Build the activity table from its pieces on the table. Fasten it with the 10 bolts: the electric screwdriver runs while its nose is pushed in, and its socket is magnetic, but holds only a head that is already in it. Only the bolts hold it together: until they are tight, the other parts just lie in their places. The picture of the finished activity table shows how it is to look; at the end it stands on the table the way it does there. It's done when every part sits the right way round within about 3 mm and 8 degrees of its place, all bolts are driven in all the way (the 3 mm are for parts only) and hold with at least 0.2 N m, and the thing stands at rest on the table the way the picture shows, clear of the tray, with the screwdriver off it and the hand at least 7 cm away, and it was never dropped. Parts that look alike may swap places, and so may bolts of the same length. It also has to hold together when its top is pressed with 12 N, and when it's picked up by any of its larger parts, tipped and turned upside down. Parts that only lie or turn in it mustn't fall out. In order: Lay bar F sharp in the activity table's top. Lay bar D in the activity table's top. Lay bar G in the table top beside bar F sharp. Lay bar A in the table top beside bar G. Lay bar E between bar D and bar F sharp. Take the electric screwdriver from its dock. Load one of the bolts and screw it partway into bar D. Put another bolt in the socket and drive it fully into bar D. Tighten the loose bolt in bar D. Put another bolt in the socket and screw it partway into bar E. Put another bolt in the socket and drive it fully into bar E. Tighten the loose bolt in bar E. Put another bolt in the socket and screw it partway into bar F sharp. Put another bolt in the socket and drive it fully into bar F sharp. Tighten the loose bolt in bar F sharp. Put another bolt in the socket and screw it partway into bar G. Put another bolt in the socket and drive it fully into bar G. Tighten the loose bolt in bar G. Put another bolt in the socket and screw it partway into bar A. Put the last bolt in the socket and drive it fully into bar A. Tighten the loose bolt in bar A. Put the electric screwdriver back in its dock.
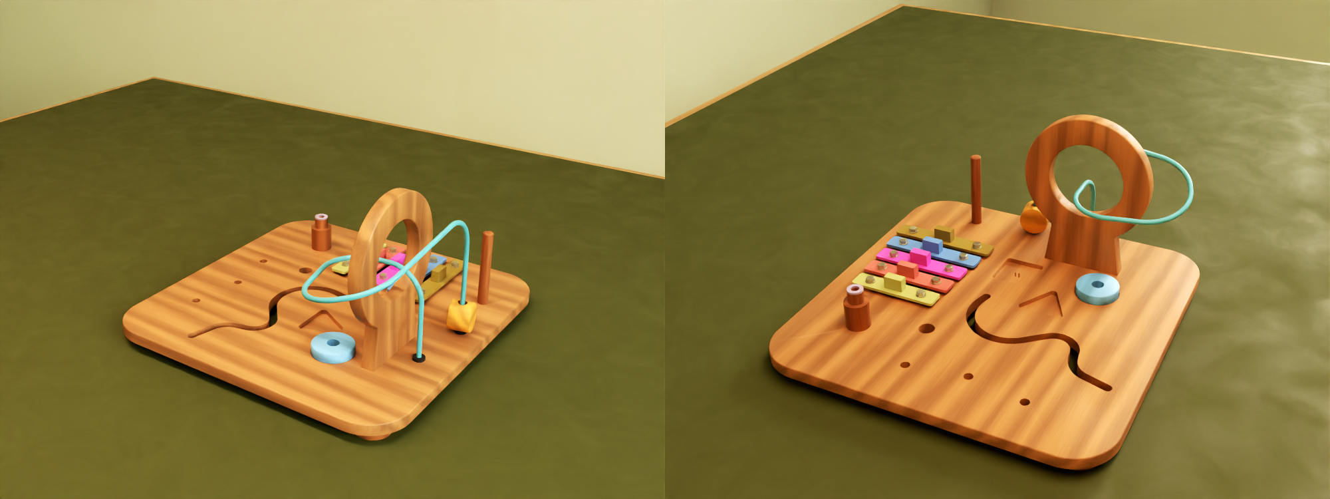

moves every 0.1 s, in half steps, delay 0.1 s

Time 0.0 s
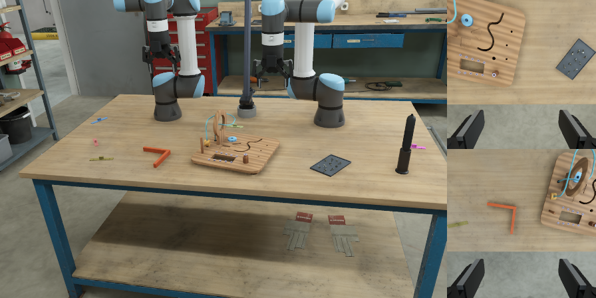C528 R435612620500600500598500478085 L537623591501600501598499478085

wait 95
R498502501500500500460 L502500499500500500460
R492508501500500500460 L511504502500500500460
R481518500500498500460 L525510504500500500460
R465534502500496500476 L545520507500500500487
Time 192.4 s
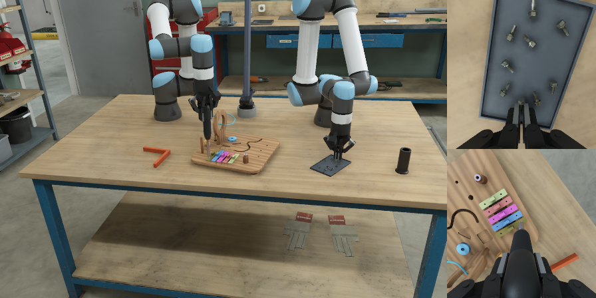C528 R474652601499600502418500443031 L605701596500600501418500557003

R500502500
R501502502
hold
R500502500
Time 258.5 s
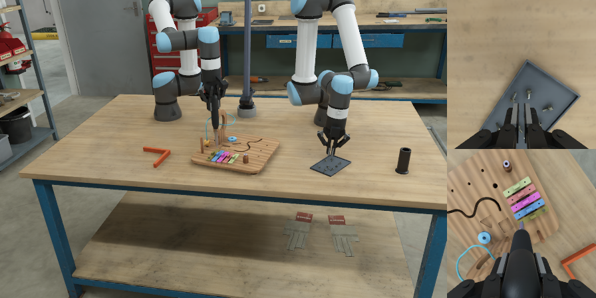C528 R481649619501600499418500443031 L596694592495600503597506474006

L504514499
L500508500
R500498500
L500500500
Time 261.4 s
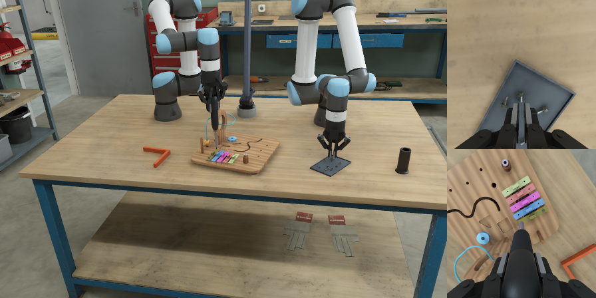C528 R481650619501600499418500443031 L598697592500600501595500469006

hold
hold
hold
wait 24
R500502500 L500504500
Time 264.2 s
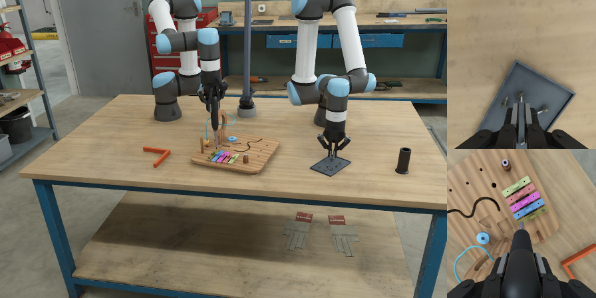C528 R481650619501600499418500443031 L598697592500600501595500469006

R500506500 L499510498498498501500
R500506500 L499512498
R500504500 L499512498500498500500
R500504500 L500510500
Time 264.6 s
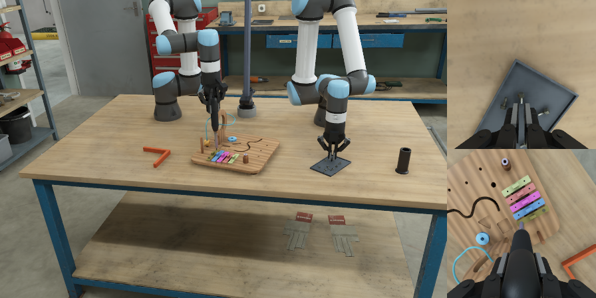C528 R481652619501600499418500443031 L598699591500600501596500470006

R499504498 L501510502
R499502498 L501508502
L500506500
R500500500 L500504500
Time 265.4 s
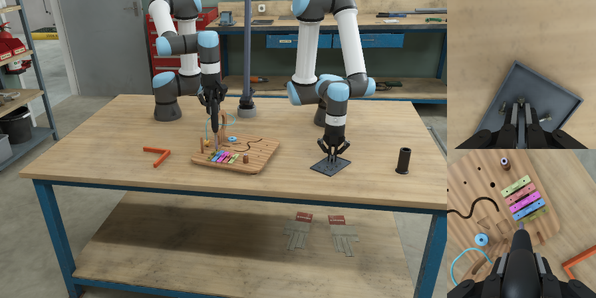C528 R481653619501600499418500443031 L598701591500600501596500471006

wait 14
L500500500500500500494
R500500500
R500502500
R500504500
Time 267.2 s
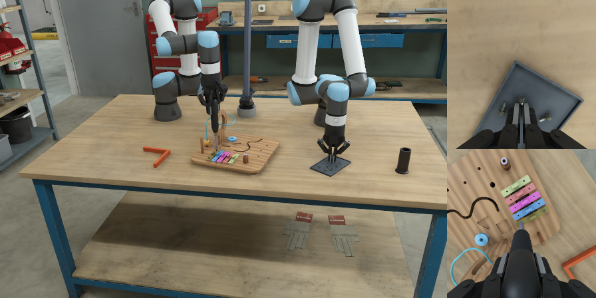C528 R481653618501600499418500443031 L598701591500600501596500471003

R500504500
hold
R500500500
R500502500
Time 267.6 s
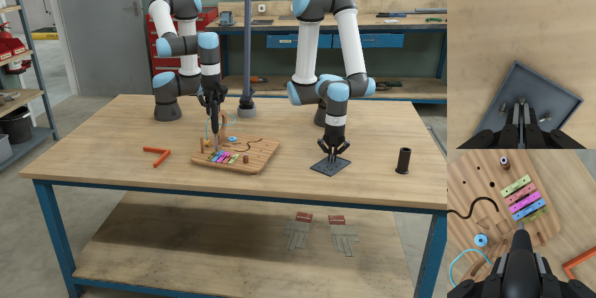C528 R481654618501600499418500443031 L598701591500600501596500471003

hold
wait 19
R500504500 L500490500
R500506500 L499476503500498500500
R500508500 L492464503502492506500
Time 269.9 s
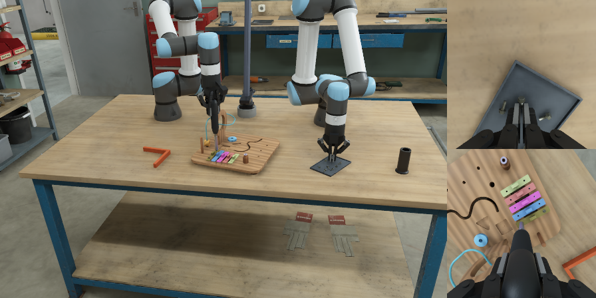C528 R481654618501600499418500443031 L598700592500600501596500471003

R500508500 L485460505507486512500
R500508500 L474470510513474523500
L462482514520462531500
L453490517526454535500
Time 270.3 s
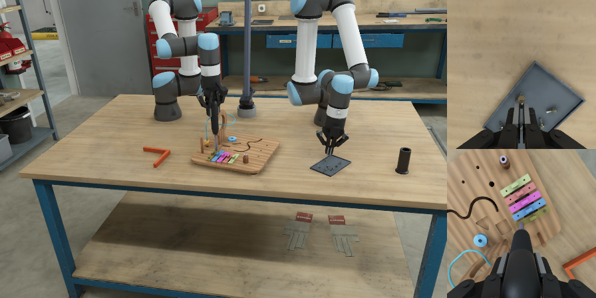C528 R481655618500600500418500443031 L593693593488599506598513486003

R500506500 L452490520531452538500
L452490521535454538500
R500506500 L454488519536456536500
L452488520540458534500
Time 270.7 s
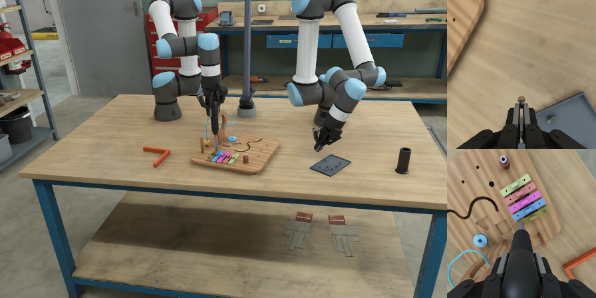C528 R481655619500600500418500443031 L583690598459589519590536526003

R500506500 L452488520544460533500
L454488519548462532500
R500506500 L454486519551464530500
L452488520553468530500
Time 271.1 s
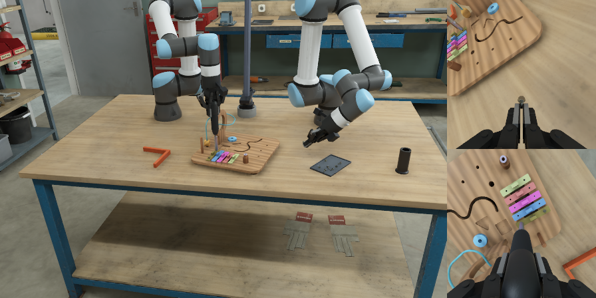C528 R481655619501600499418500443031 L573687602434569529568539562003

R500508500 L454488519555472529500
L456488518557476528500
L459488517554480525500
L463490515545484520500
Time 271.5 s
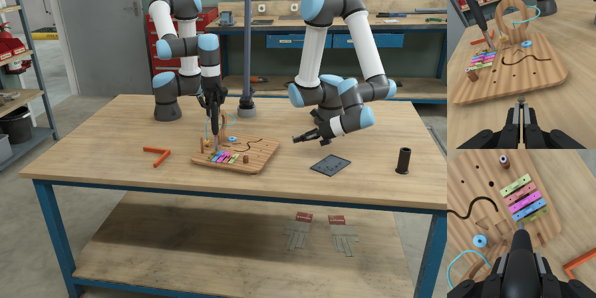C528 R481656619501600499418500443031 L563684606416541536547519586003

L466490512536490517500
L472492510526494512500
L476492511517496507500
L480494509510498505500
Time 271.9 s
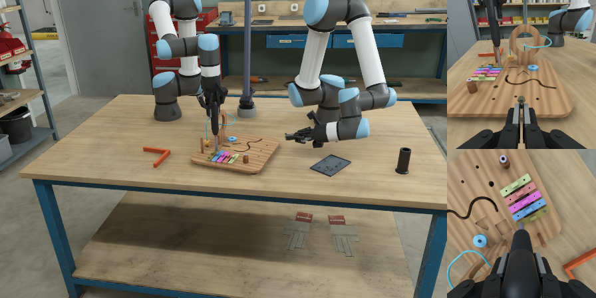C528 R481656619501600499418500443031 L555682609411523538539501592003

R500506500 L483496506
L491498503
R500506500
hold
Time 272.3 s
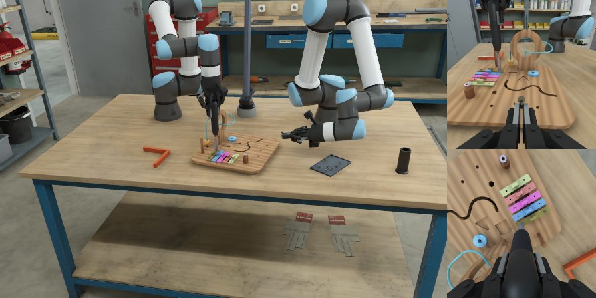C528 R481656619501600499418500443031 L553681610410521538539500592003

R500506500
hold
hold
hold
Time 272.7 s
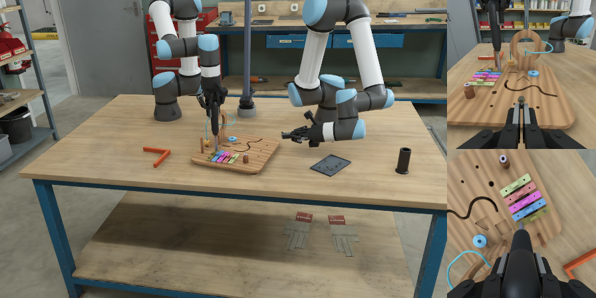C528 R481656619501600499418500443031 L553681610410521538539500592003

hold
hold
hold
hold
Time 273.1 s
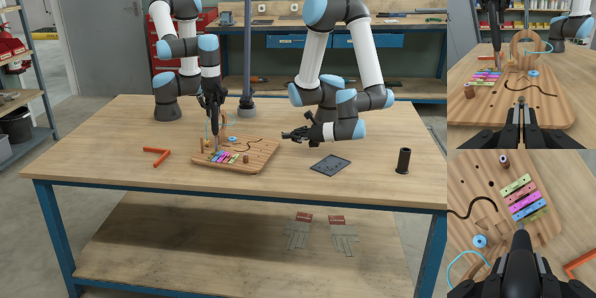C528 R481656619501600499418500443031 L553681610410522538539500592003

hold
hold
hold
hold
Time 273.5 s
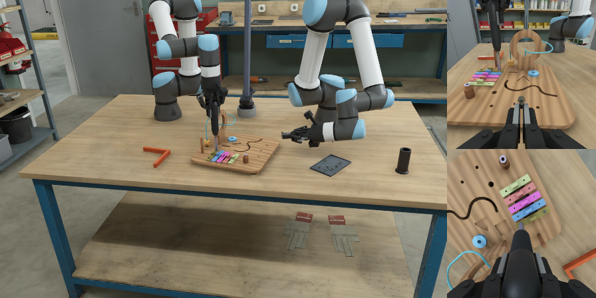C528 R481656618501600499418500443030 L553681610410522538539500592003

hold
hold
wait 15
R500500500
R500494500
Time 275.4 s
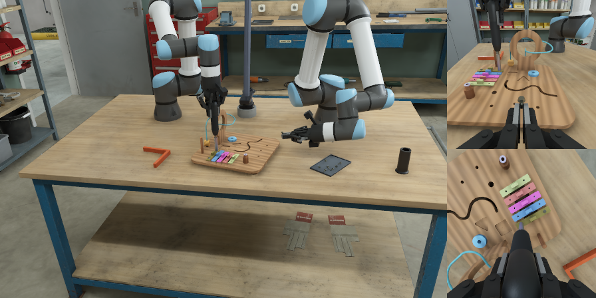C528 R481656618501600499418500443030 L553681610410522538539500592003

R500490500
R500482500
R499470498
R495462491
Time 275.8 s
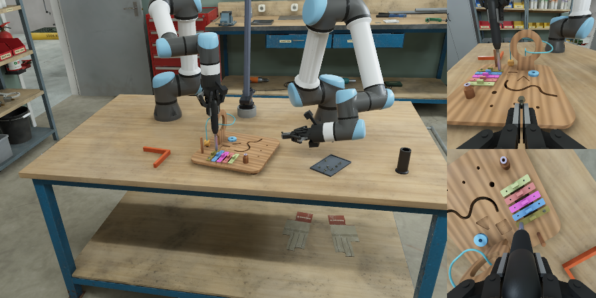C528 R481653619501600499418500443030 L553681610410522538539500592003

R485462471
R479468452
R473488442
R473508442
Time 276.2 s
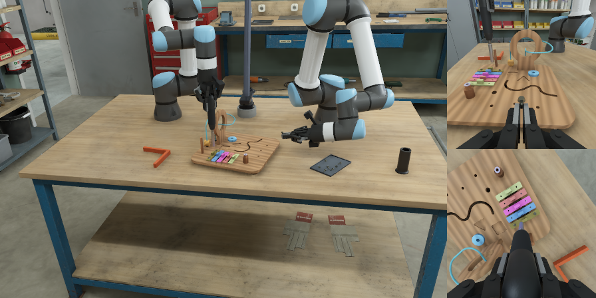C528 R477647611501600500418500443030 L553681610410522538539500592003

R480518456
R487520471
R495516485
R498512494
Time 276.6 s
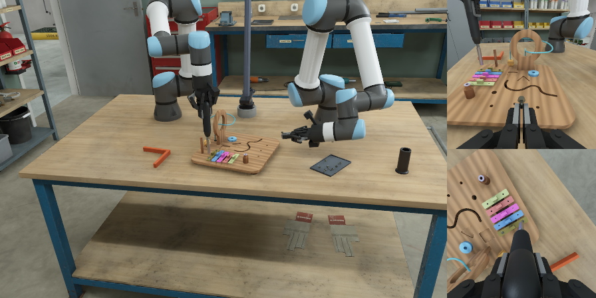C528 R473651603501600500418500443030 L553681610410522538539500592003

R499506498
hold
hold
hold
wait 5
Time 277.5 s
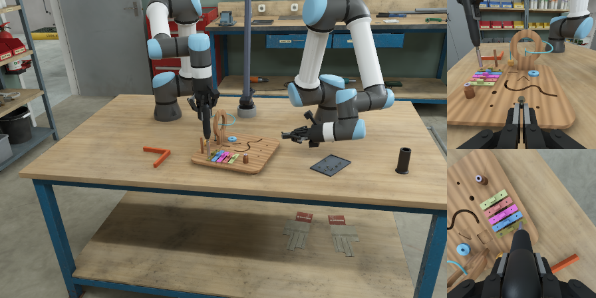C528 R473652602501600499418500443030 L553681610410522538539500592003

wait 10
R501500497
R501504497
R499506498
R500506500
R500504500
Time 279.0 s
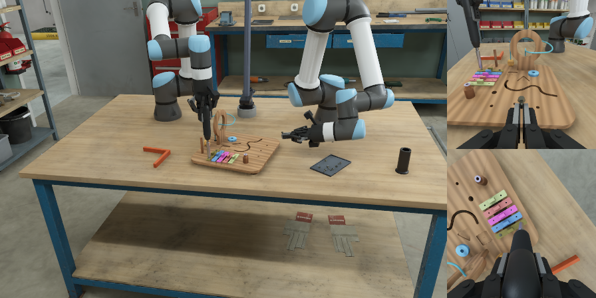C528 R473653602501600499418500443030 L553681610410522538539500592003

R500502500
R500502500
R500502500
hold
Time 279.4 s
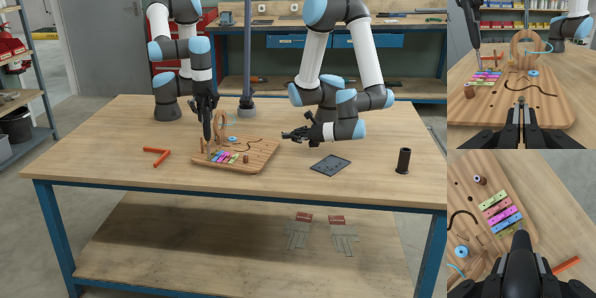C528 R473654602501600499418500443030 L553681610410522538539500592003

hold
hold
hold
hold
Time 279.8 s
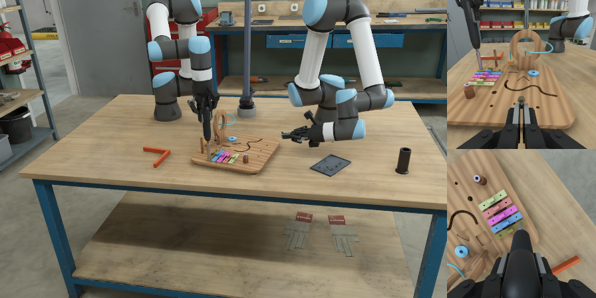C528 R473654602501600500418500443030 L553681610410522538539500592003

hold
R500502500
R500504500
R500508500
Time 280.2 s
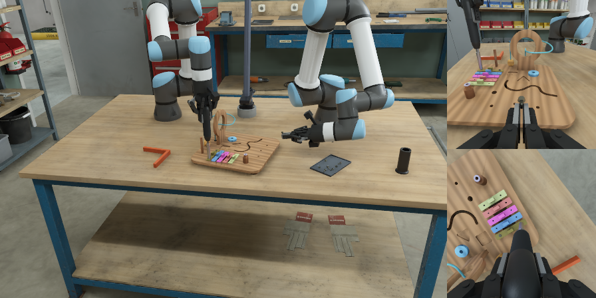C528 R473654602501600499418500443030 L553681610410522538539500592003

R500508500
R500508500
hold
R501508502
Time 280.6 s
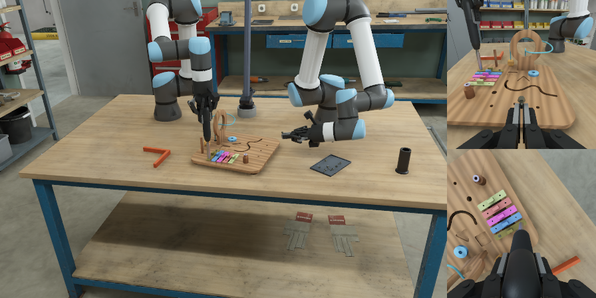C528 R473655602500600499418500443030 L553681610410522538539500592003

R503510501
hold
hold
R501510502
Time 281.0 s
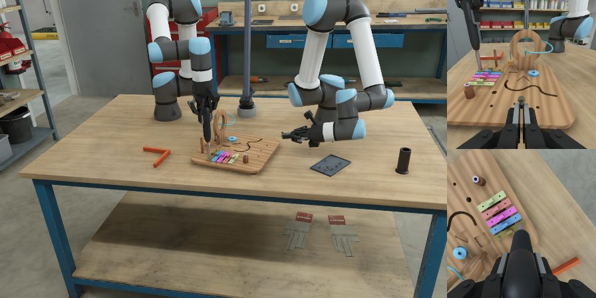C528 R473655602500600499418499443030 L553681610410522538539500592003

hold
hold
hold
R500510500
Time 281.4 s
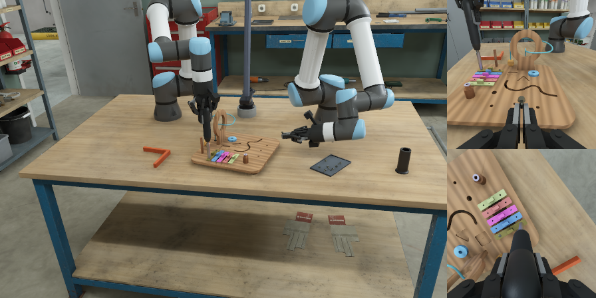C528 R473655602500600500418500443030 L553681610410522538539500592003

hold
hold
hold
R500508500
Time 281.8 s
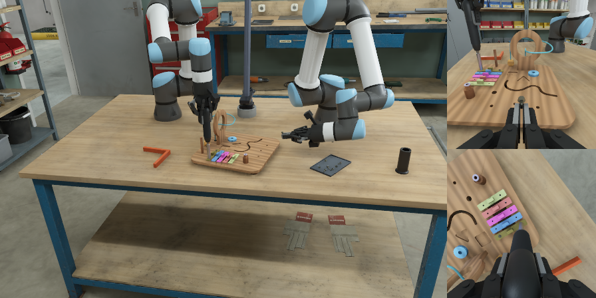C528 R473656602500600500418500443030 L553681610410522538539500592003

hold
hold
hold
hold
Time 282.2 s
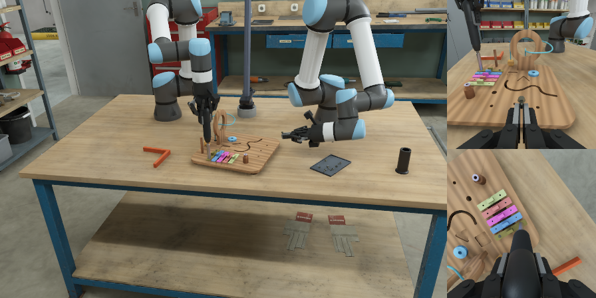C528 R473656602500600500418500443030 L553681610410522538539500592003

hold
hold
hold
hold
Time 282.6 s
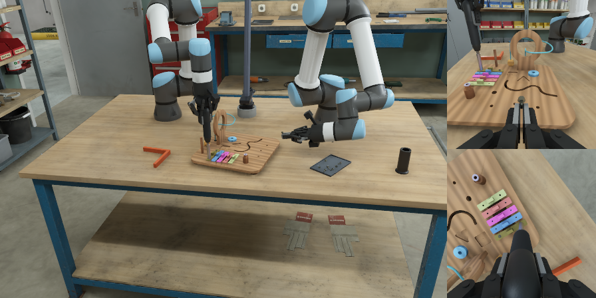C528 R473656602500600500418500443030 L553681610410522538539500592003

hold
hold
hold
hold
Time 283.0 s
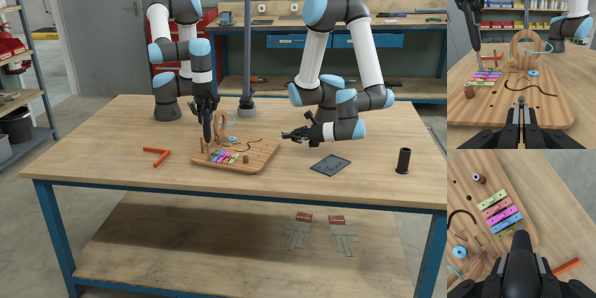C528 R473656602500600500418500443030 L553681610410522538539500592003

hold
R500506500
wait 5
R500508500
hold
R500506500
hold
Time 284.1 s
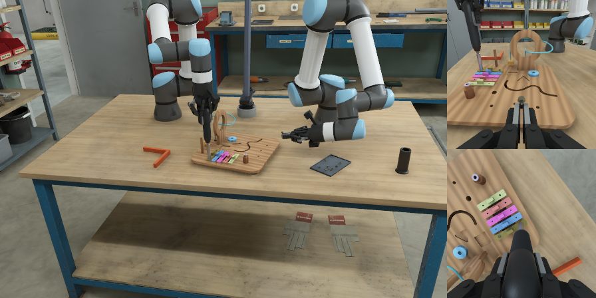C528 R473656602501600500418500443030 L553681610410522538539500592003

hold
hold
hold
hold
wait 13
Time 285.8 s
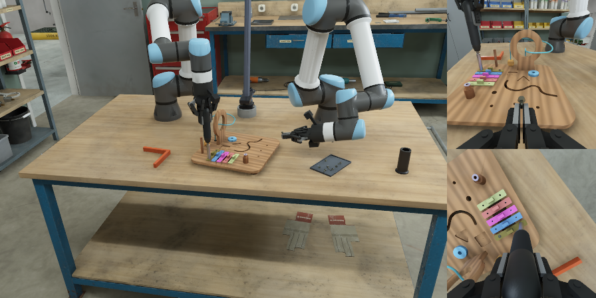C528 R473656602501600500418500443030 L553681610410522538539500592003

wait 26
R500504500
R500498500
R500494500
R500490500
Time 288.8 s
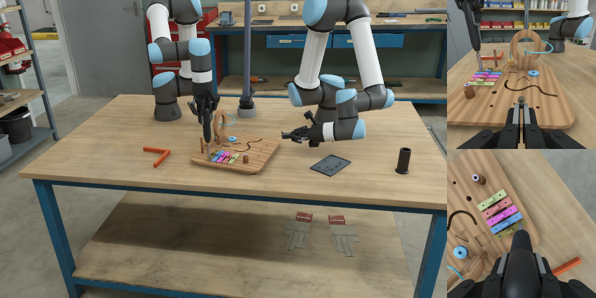C528 R473655602501600500418500443030 L553681610410522538539500592003

R502482499
R502470499
R511466500500492500500
R529462504500482500500
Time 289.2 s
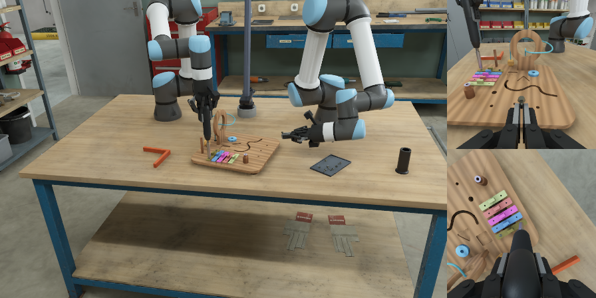C528 R473652602501600499418500443030 L553681610410522538539500592003

R551460507500470500500
R571456508500456500500
R585454512500446500500
R591454512500444500500
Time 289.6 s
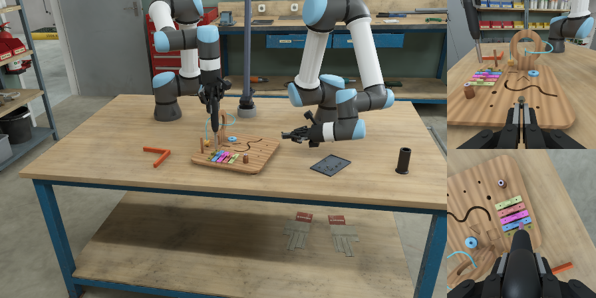C528 R484644603500600500432500426030 L553681610410522538539500592003

R595456510499442498500
R598460511501440497500
R600460513499440498500
R600464511499440498500
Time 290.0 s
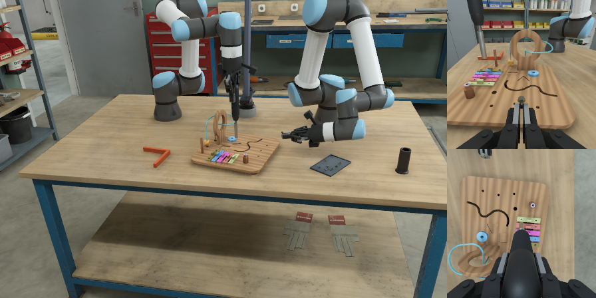C528 R507634606500600500476500403030 L553681610410522538539500592003

R601468510499438498500
R601476510502438499500
R599480509500440500500
R591488510499444498500
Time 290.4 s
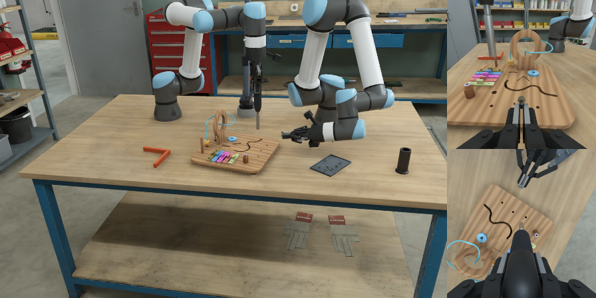C528 R529627608500600500523500403030 L553681610410522538539500592003

R580496509501450497500
R566508506501460497500
R548514504499470498500
R533518503499480498500
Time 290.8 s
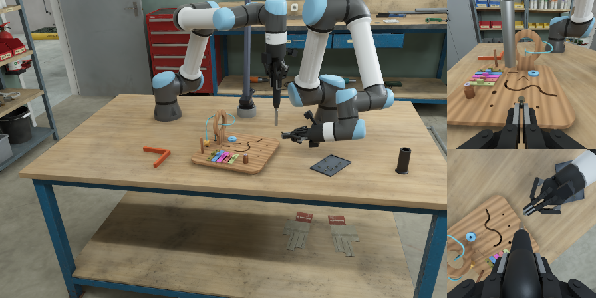C528 R544627610501600500552500415030 L553681610410522538539500592003

R518518502499490498500
R509516501500496500500
R503510501500498500500
hold
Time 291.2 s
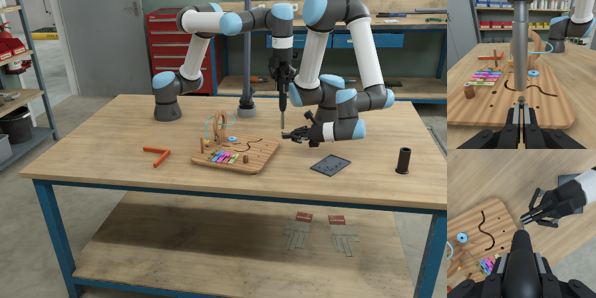C528 R549631610501600500561499421030 L553681610410522538539500592003

hold
R500496500
hold
hold
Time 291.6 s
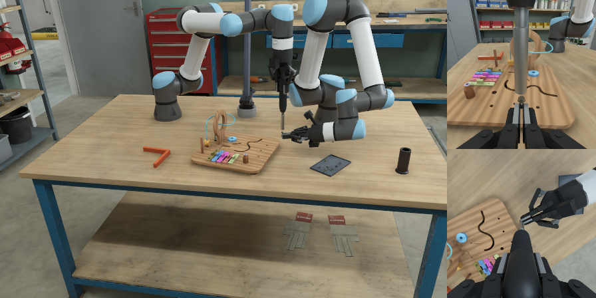C528 R549632610501600500561499421030 L553681610410522538539500592003

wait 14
R500504500
R501508502
R501510502
R500506500
